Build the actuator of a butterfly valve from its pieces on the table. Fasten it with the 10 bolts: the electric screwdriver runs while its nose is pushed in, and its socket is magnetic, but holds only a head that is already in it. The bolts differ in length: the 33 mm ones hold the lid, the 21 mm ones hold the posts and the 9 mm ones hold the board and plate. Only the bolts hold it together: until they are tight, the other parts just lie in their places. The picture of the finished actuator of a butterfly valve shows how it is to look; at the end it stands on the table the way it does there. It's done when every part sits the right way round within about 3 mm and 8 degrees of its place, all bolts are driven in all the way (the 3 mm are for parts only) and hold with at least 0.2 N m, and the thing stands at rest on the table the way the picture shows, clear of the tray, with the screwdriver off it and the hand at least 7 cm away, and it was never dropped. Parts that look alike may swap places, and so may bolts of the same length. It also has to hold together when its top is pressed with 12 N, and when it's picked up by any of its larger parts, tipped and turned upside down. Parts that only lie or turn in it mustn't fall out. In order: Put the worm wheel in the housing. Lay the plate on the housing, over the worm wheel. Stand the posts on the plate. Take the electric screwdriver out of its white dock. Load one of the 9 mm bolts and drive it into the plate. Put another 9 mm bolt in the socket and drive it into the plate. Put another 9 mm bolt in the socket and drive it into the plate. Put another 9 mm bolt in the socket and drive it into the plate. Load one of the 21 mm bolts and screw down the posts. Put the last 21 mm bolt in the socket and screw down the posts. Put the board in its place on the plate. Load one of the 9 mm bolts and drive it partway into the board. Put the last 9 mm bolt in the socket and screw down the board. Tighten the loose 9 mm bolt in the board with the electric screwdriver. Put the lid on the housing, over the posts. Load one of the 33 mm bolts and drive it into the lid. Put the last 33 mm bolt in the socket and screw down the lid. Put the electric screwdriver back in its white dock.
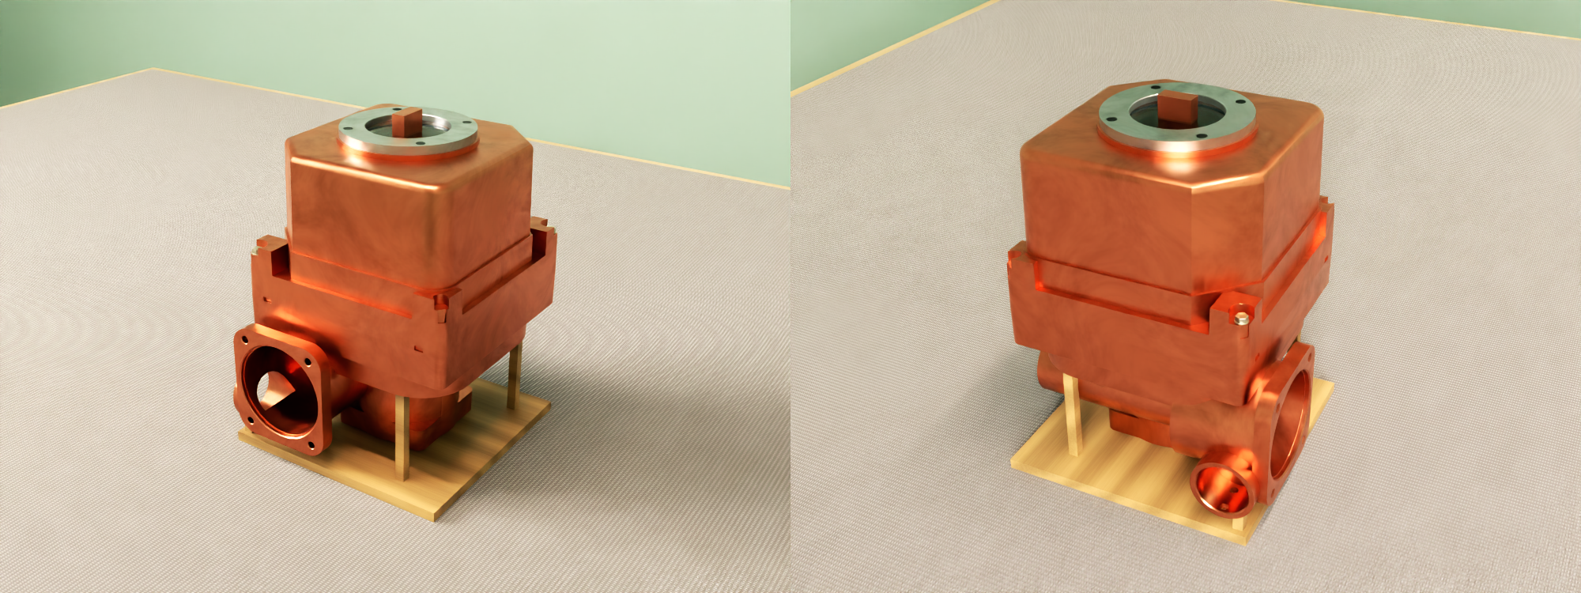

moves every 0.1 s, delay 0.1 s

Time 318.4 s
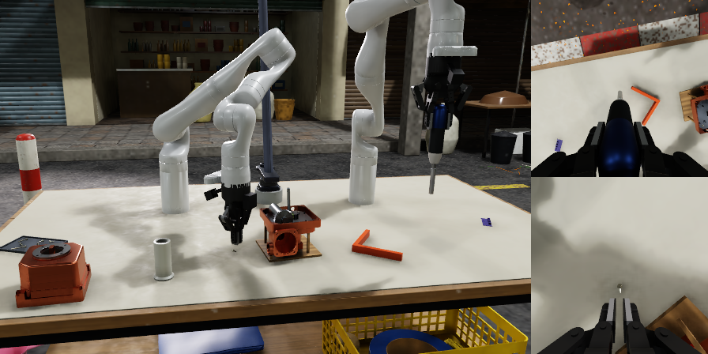C515 R477624536499600503550497586008e505503598 L599544518501600498400501500032e570477590

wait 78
R501503500
R501506500500499500500
R501511500
R501515500500499500500
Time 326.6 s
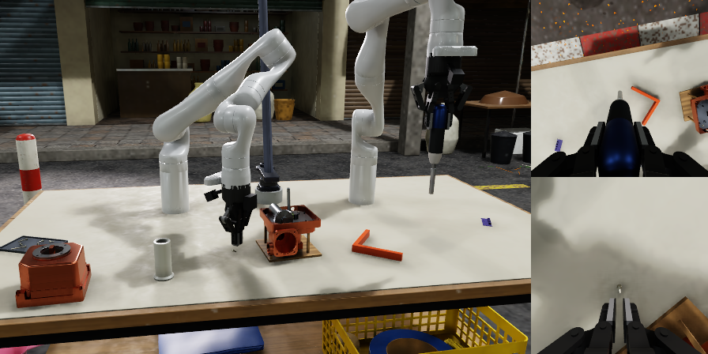C515 R478626535499600503550497587008e506505597 L599544518501600498400501501032e570477590

R501515500
R501510500500499500500
R501505499
R500502500
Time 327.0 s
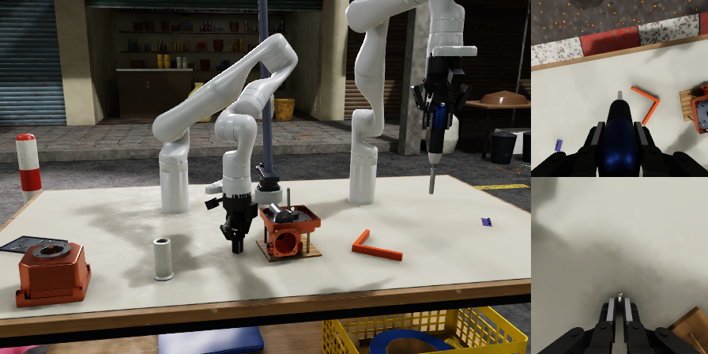C515 R478631535499600504549497587008e507507595 L599544518501600498400501500032e570477590

hold
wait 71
R500502500500500500492
hold
hold
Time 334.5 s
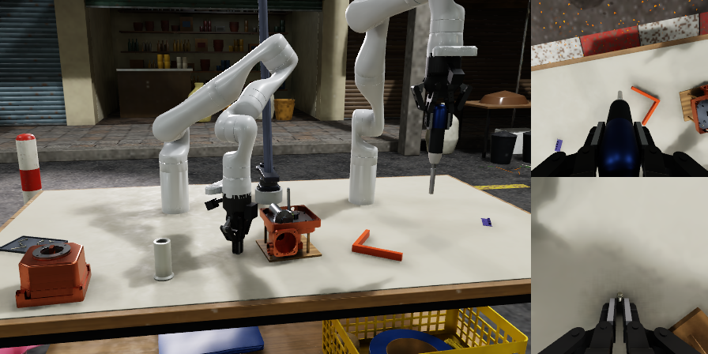C515 R478631535499600503549498587002e507507595 L599544518501600498400501500032e570477590

R501502501
hold
R501498501
R501491501
R501484501500495499500
